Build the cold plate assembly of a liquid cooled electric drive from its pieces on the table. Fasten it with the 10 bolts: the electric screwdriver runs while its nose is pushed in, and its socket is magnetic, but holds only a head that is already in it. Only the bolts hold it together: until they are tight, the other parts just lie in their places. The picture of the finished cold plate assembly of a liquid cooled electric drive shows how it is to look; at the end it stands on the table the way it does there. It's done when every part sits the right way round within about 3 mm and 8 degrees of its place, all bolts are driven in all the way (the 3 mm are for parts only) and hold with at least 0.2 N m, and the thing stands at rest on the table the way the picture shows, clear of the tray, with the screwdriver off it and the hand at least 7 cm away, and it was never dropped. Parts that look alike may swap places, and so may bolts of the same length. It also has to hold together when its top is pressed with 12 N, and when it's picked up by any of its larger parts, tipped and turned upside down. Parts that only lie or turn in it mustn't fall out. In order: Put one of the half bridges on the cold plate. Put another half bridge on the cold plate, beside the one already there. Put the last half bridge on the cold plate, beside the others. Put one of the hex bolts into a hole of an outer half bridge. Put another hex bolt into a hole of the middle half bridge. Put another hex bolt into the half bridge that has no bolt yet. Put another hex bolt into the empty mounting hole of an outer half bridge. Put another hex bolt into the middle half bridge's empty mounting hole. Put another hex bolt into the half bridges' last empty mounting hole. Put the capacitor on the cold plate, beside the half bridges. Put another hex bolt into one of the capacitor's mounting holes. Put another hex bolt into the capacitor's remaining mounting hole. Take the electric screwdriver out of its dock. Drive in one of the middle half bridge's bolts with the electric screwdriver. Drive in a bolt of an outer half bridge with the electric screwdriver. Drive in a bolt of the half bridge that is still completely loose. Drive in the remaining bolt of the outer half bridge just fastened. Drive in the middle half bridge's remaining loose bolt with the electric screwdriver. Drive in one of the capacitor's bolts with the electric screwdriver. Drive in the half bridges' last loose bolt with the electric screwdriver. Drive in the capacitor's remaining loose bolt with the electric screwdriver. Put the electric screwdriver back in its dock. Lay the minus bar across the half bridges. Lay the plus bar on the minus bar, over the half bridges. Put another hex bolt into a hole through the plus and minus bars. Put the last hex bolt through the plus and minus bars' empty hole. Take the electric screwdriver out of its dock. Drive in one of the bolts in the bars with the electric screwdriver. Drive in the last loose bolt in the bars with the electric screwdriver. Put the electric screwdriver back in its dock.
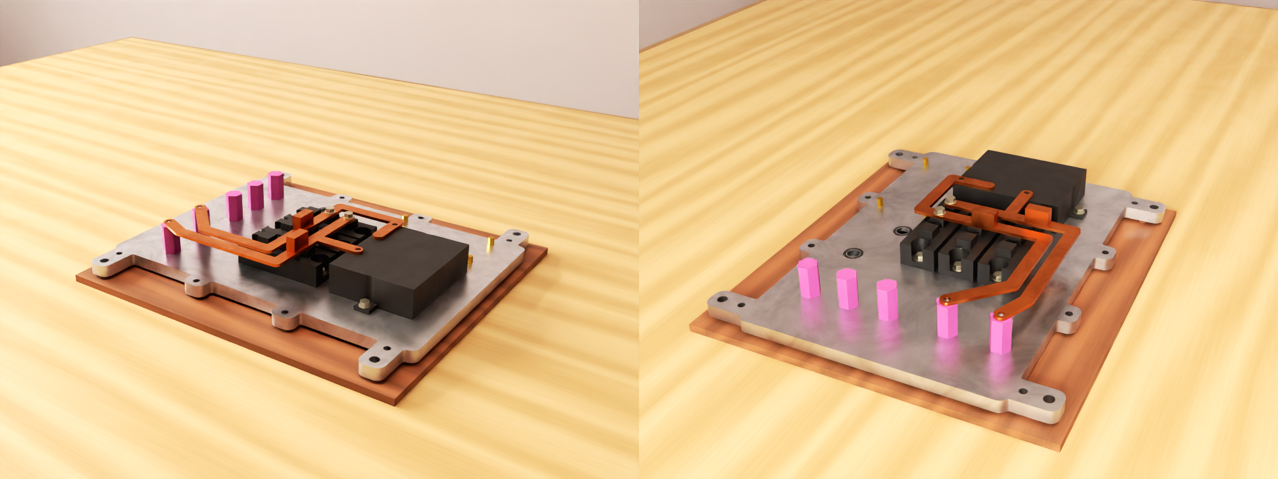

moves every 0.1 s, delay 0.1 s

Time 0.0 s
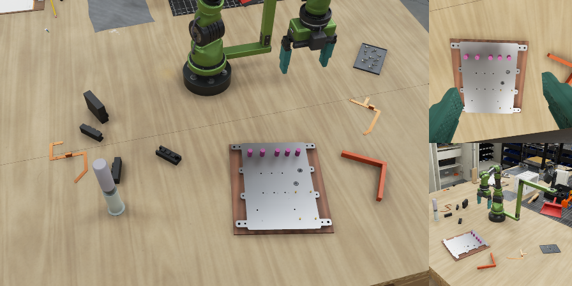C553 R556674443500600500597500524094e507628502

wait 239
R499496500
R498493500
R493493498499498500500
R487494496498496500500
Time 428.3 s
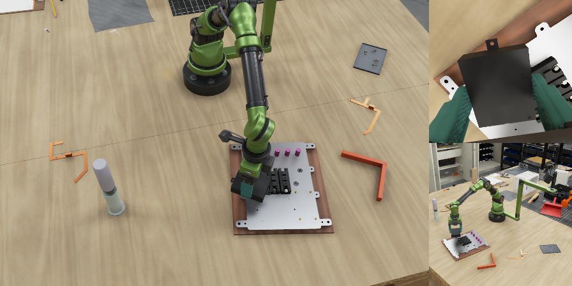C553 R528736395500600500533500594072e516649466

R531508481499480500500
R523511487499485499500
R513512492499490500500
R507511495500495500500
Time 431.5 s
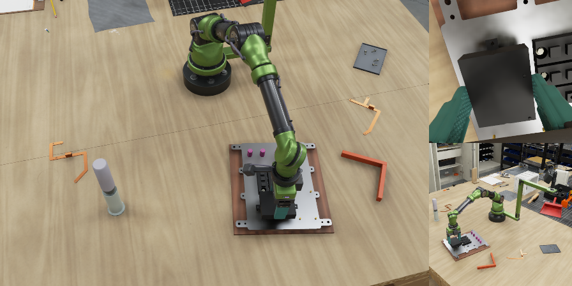C553 R544744385500600500498500600072e521663456

R500507500
R500505500
R500503500
R499503500
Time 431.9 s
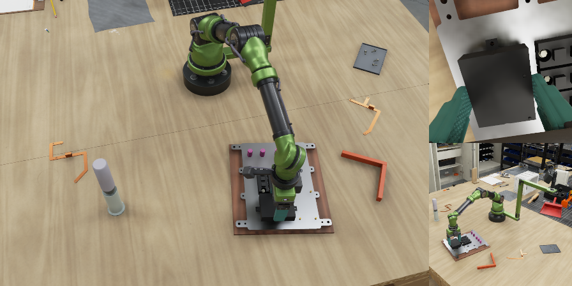C553 R544747385500600500498500600072e521665455

hold
R500501500
R500501500
hold
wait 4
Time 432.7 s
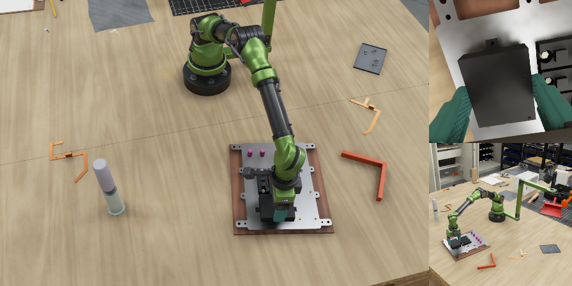C553 R544748385500600500497500600072e521665455

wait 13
R500501500500500500514
R500501500500500500510
hold
R500501500
hold
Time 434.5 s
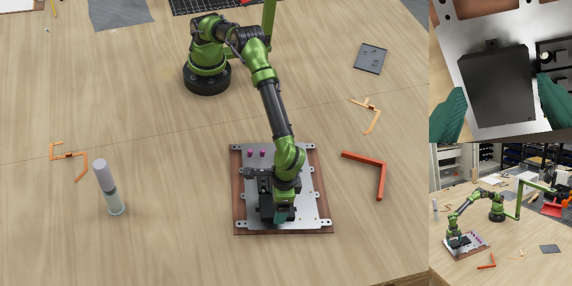C553 R544748385500600500497500600082e521665455

hold
hold
hold
hold
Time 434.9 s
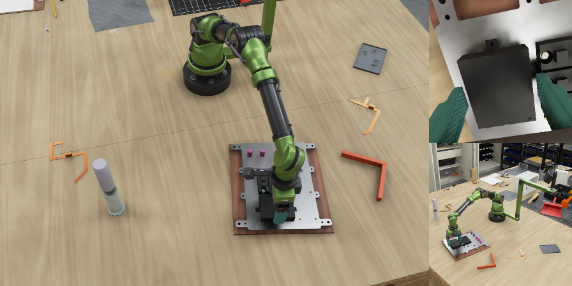C553 R544748385500600500497500600082e521665455

hold
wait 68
R500497500
R500493501
R502489504500497501500
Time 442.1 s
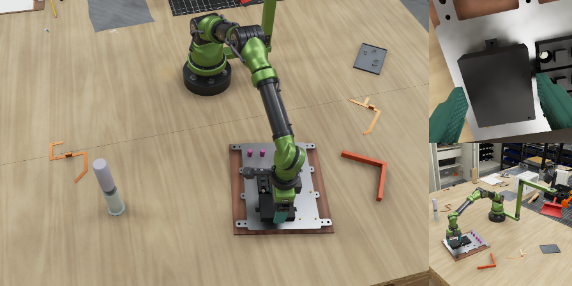C553 R544747385500600500498500600082e521665455

R506488510500494502503
R511487519500489503500
R516487527499484504492
R522490536499479505500
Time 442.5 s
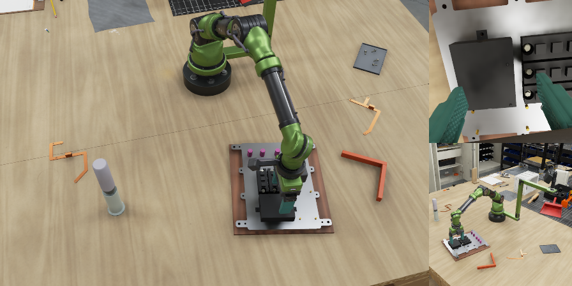C553 R548741393496600499482500598083e523657462

R527493542498475506480e515477530
R529496544498473506500
R529497544497473506486
R531499545496473506500
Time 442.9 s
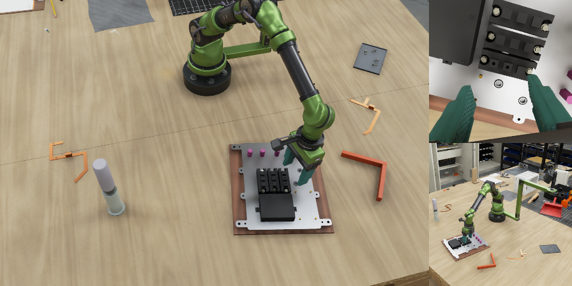C553 R558739409490599494450500587056e527650471

R531501545496472506487
R531501545496472505500
R530500545495473504490
R531499546494473503500
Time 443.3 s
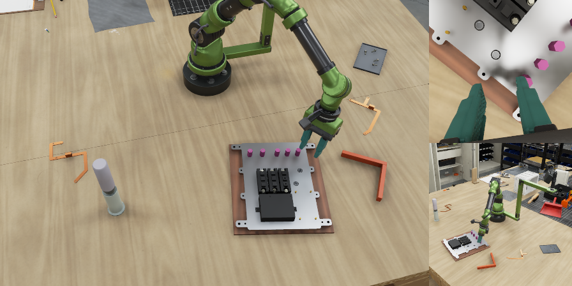C553 R573739431487597480416500555028e532642487

R532499546494472503496
R533500545494472503500
R533501544494473502500
R534500544494473501500
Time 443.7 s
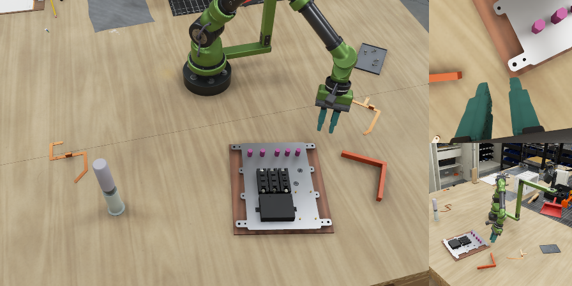C553 R587739450494594467401500516024e534639497

R535499545493473500500
R534500546493472499500e503499510
R533502548494472499500e502500504
R534502547494473498500e505503502
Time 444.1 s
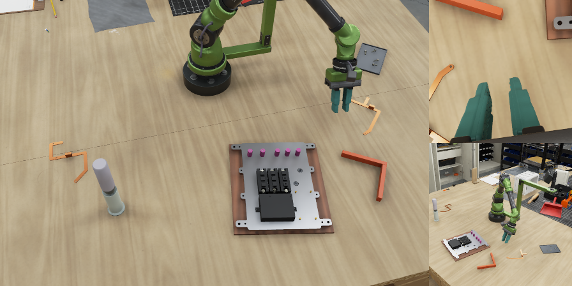C553 R602739470511590458403500475024e536639502

R535502548494472497500e507505500
R535502547494472496500e509506500
R535503547495473496500e511508499
R534503548495473495500e513511496
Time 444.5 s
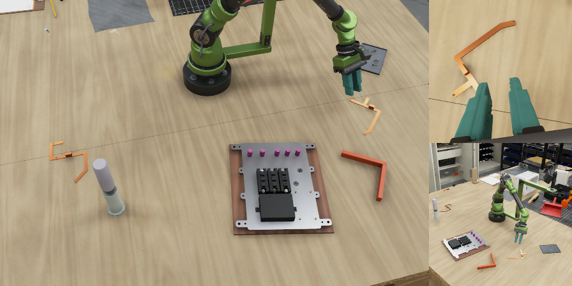C553 R615740487530586458419500442024e538640503

R533503549495472495500e513511496
R532503548496472494500e514512497
R532504548497472494500e515514497
R532504549498472494500e516516497
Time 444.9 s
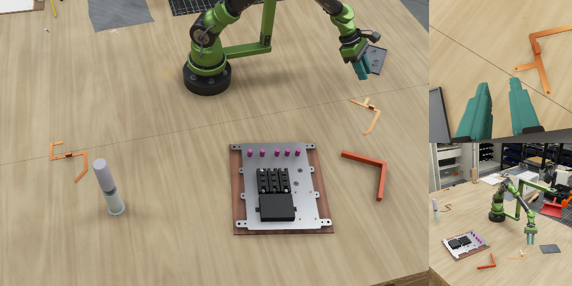C553 R630741508551580469449500414024e544646501

R532505550498473493500e518519496
R529508545498476494500e519523495
R525512538499479495500
R518513529500484496500e515521495
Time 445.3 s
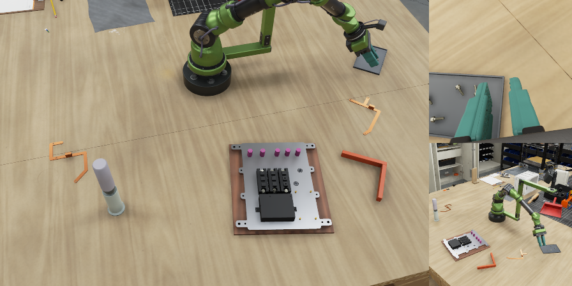C553 R644745530567574491488500401024e554656500

R512512519500489497500e512520491
R507509509500494498500
R502507503
hold
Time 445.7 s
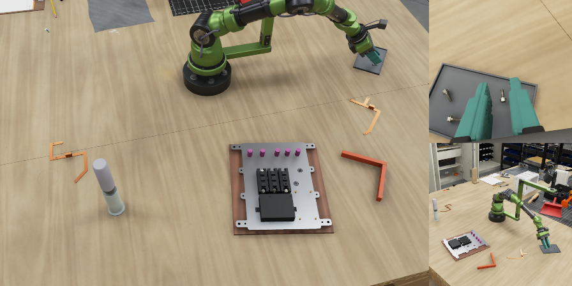C553 R648749536569572499498500400024e558662498

hold
hold
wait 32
R501501500500500500496
hold
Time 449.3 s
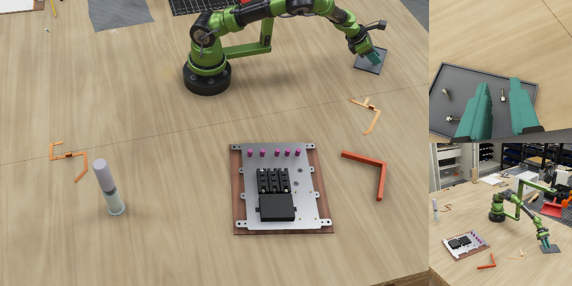C553 R648750536569572499498500400024e558662498

R501503500500500500489
R502505500500501499500
R502506500
R501506500
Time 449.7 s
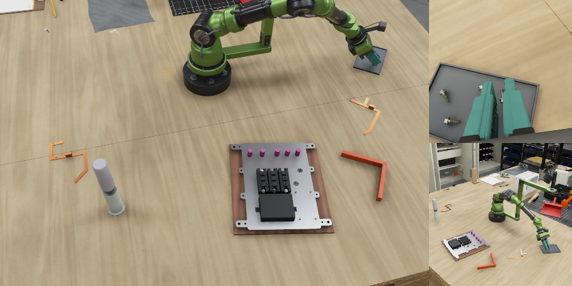C553 R648751536570572498498500400013e559663498

R501506499
R500505500
R500503500
hold
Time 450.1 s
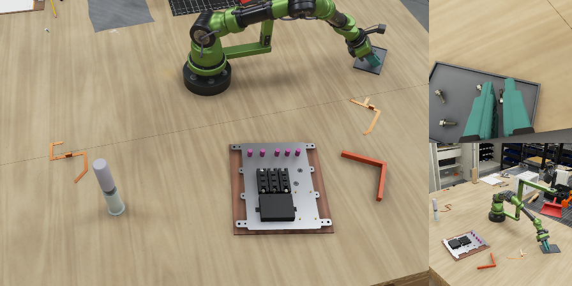C553 R648753536570572498498500400013e560665498

hold
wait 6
R500501500500501500496
hold
hold
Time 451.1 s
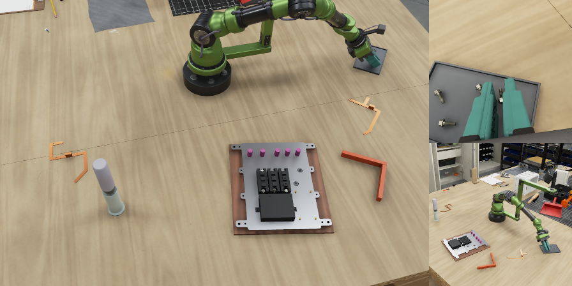C553 R648754536570572497497500400013e560665499

R500499500500499500504
hold
hold
hold
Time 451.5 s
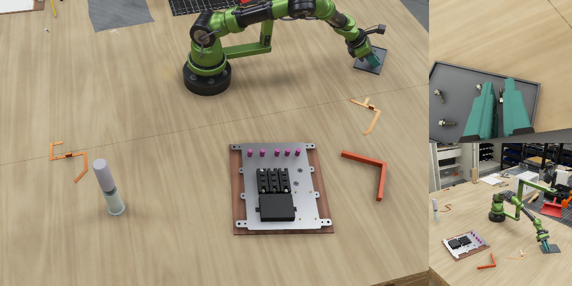C553 R648753536570572498497500400013e560665498

hold
R500501500500501500506
hold
hold
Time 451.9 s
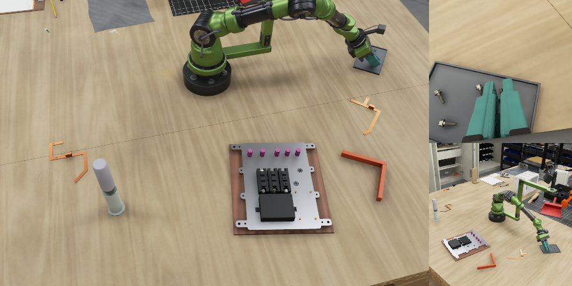C553 R648753536570571497497500400009e560665498

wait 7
R499500500
R499498500
R500495499500502500500e499499499
R501492499501510500500e502503500
R501492498501518500500e505508504
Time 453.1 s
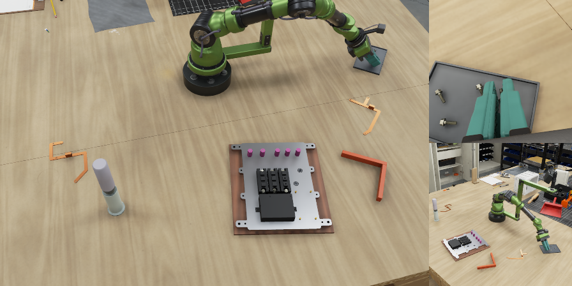C553 R648752535570572495494500400009e560665498

R500496498500523500500e510513510
R500501498499523500500e512517513
R499506499500517500500
R500507500500508500500e507512504
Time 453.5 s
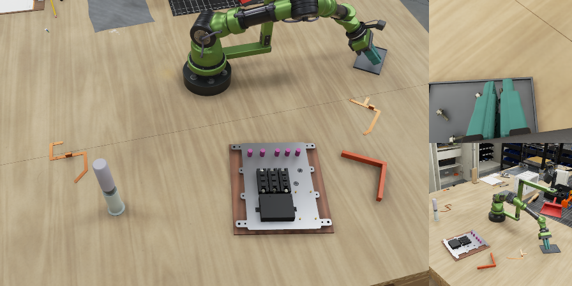C553 R648751535566572476466500406009e563670501

R500506499
R501504499500501500500e503508496
hold
R500501500
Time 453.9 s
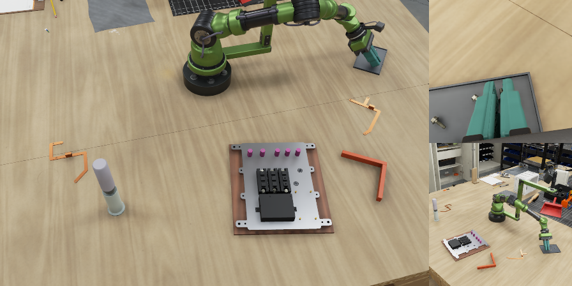C553 R648753535564572471459500409009e565674502

hold
hold
R500501500500500500515
R500501500500500500504
hold
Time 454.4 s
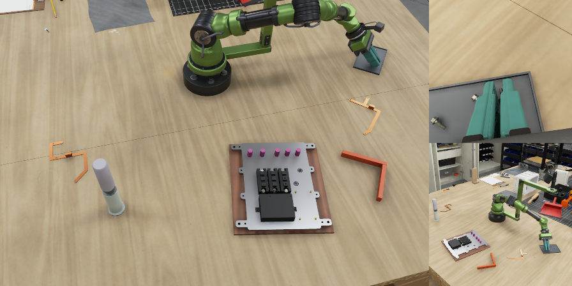C553 R648754535564572471459501409016e565674502

R500500500
hold
hold
hold
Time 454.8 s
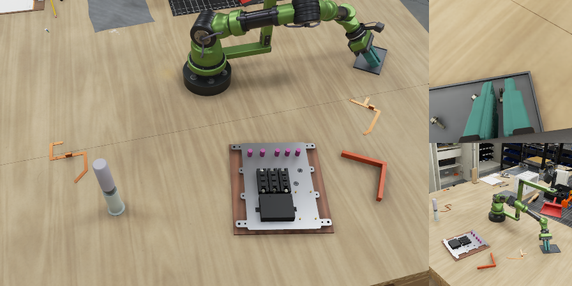C553 R648754535564572471459501409013e565674502

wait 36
R500499500
R500497500e500501497
R499494500498500497504
R497491501496500492500
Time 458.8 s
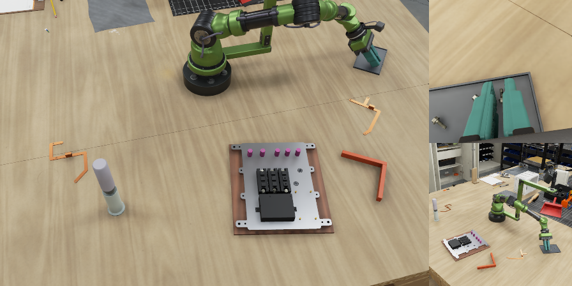C553 R648752535565570471458500409013e565674501

R496491502493500486509e500496506
R495494502491500481500e503504508
R494497503492500481500e505508511
R496497503494500485500e505509508
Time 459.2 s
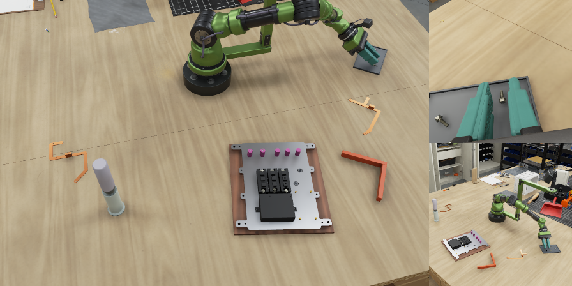C553 R646749535579549464459500409022e566674505

R498498502496500491500
R499500500498501496500e502506501
R500500500499500499505
R500500500500500500500
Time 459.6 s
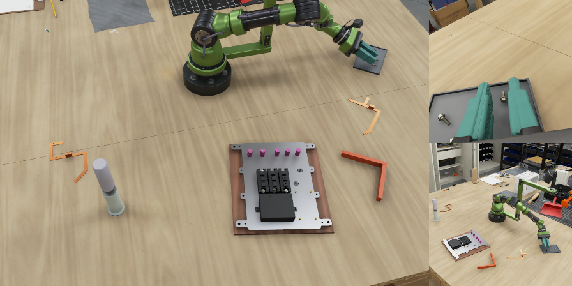C553 R645749536583541462458500409022e567677506

hold
hold
R500500500500500500497
hold
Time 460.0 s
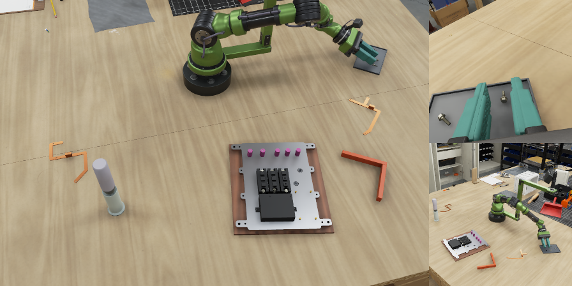C553 R645749536583541462458500409027e567677506

hold
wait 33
R500500500500500500496
R501501499
R502503499500500500489
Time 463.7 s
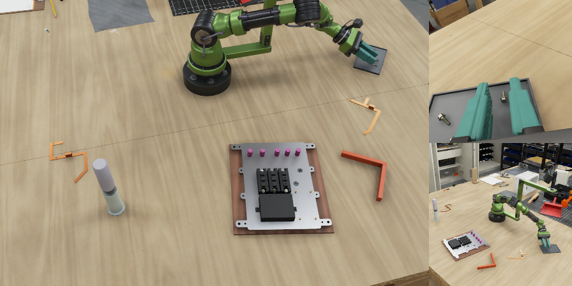C553 R645749536583541462459500409024e567677506

R503504498500499500500
R503506498
R502506498
R501506500
